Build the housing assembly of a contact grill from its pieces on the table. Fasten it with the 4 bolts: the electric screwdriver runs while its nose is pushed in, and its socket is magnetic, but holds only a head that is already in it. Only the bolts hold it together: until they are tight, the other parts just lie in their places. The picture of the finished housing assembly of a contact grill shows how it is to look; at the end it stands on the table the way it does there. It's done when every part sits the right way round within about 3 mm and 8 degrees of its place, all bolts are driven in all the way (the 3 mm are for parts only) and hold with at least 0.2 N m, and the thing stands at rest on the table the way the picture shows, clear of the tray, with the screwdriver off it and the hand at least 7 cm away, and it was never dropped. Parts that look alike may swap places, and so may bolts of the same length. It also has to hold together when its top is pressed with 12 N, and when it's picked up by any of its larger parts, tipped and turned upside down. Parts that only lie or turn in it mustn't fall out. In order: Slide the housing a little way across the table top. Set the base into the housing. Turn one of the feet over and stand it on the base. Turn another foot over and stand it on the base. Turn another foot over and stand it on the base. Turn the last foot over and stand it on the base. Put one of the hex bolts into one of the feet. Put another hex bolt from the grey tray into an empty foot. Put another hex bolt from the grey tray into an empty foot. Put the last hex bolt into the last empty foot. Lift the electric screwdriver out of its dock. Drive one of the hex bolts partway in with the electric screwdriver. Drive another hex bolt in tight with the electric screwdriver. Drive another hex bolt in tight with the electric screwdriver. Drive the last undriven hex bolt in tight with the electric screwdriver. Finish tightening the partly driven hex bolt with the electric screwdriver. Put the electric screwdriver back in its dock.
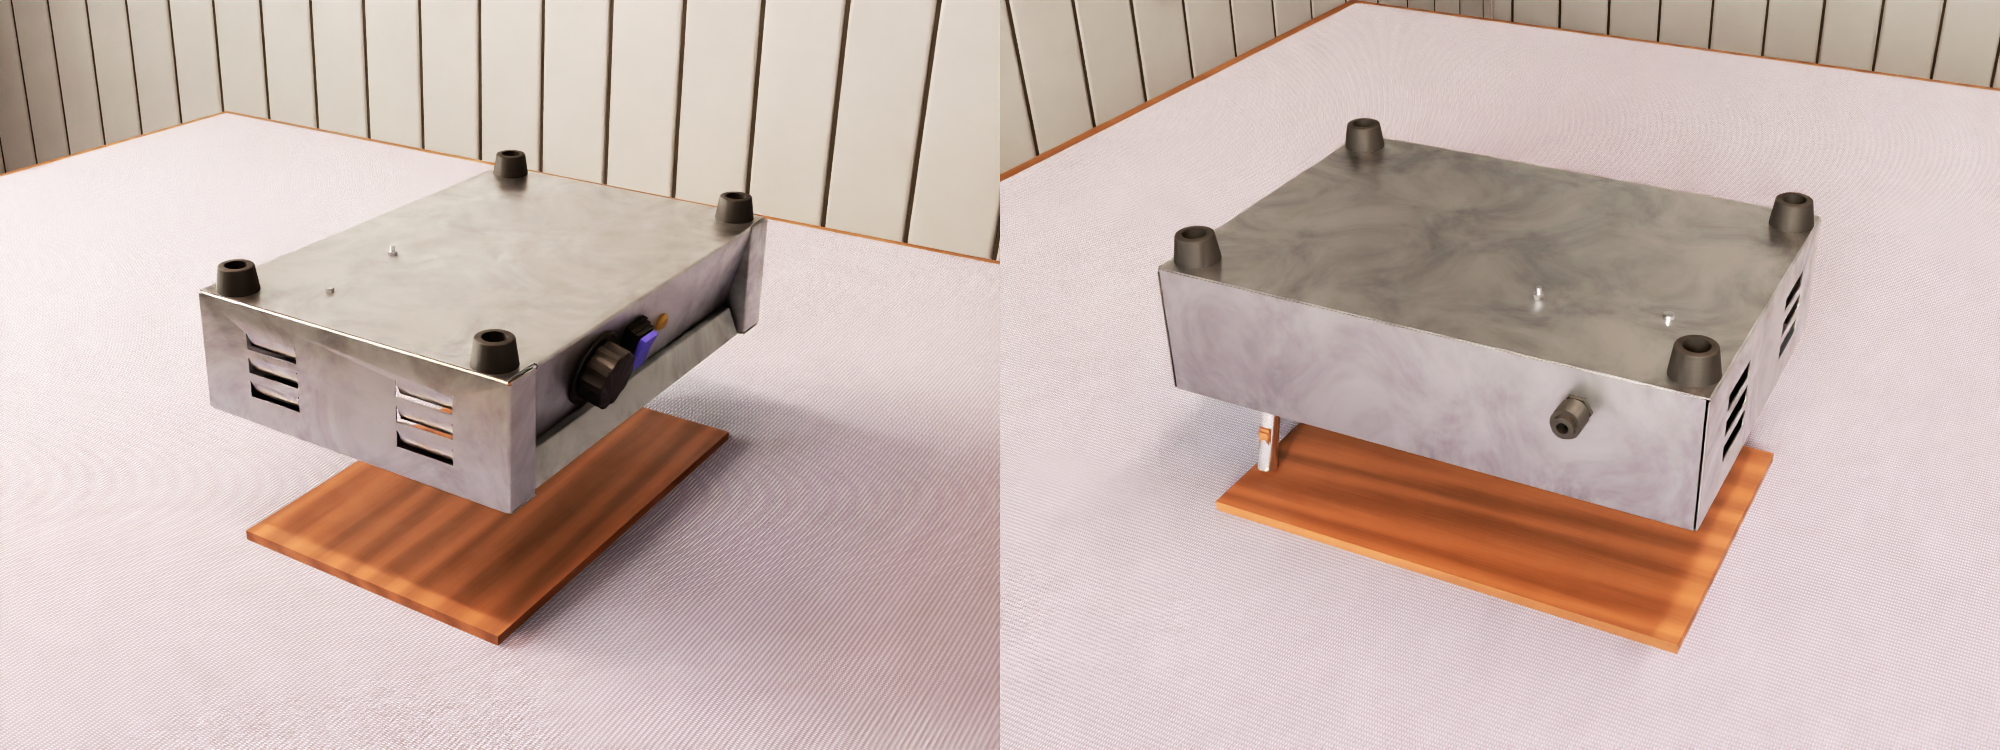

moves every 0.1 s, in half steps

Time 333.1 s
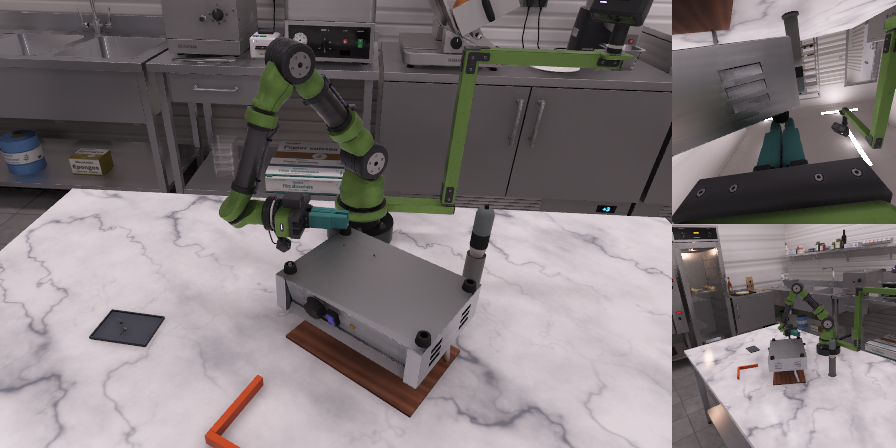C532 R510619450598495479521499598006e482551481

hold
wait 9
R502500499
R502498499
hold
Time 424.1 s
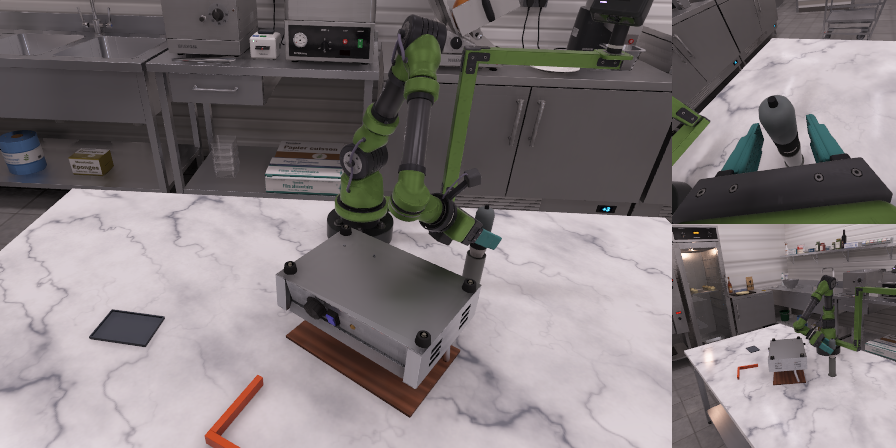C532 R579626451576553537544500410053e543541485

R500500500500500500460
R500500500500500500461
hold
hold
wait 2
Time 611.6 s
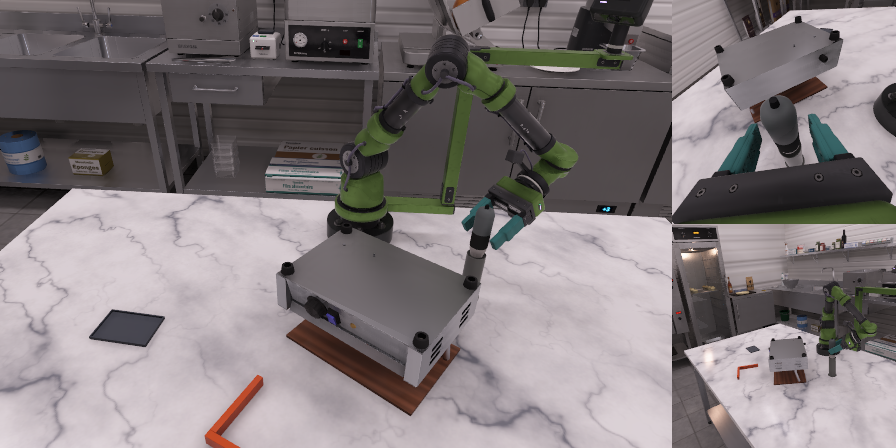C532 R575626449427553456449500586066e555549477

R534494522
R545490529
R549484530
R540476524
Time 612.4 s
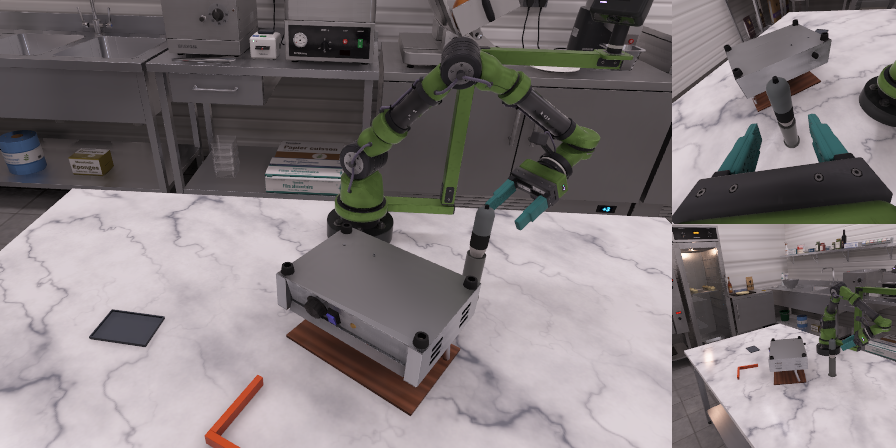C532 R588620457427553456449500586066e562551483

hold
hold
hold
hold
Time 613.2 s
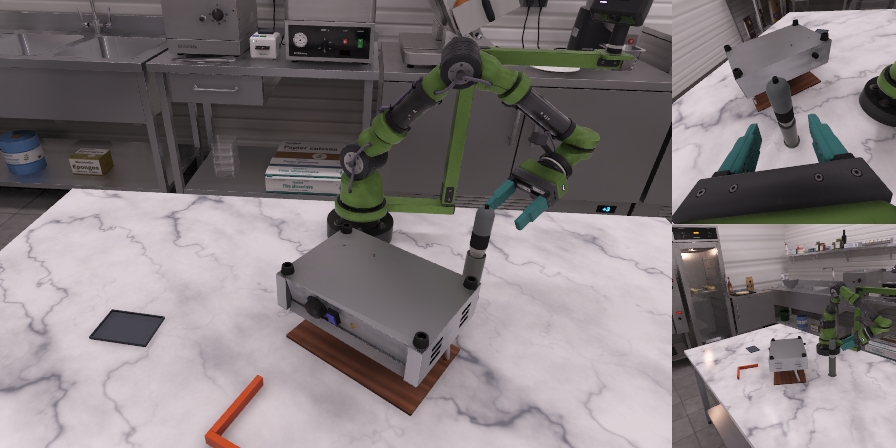C532 R588620457427553456449500586066e562551483

done
